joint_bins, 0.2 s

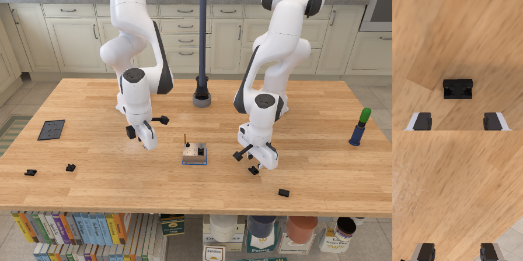R joints 60 10 -42 139 11 35 66, 530 -215 158, 0 0 -100, 84 55 0, 44. L joints 9 20 7 141 -7 19 -36, 517 215 59, 0 0 -100, -85 -53 0, 50. Camera 1416 6 894, -79 -2 -61, -2 100 0

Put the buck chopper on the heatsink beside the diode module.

115 121 123 125 120 135 95 139 128 128 128 128 128 128 128 159
